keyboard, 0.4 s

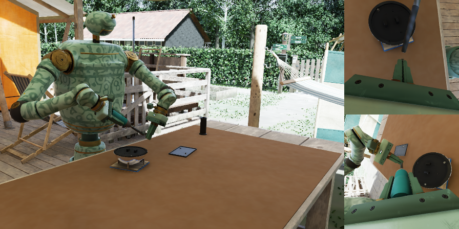R -221 315 1391, 64 58 50, 11 57 -81, 37. L -101 420 1490, -38 87 -30, -61 0 79, 2. Base. Camera 522, 1 20 98, 100 -3 0

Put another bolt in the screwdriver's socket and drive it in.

R> d9 f12 w10 x10 L> x1
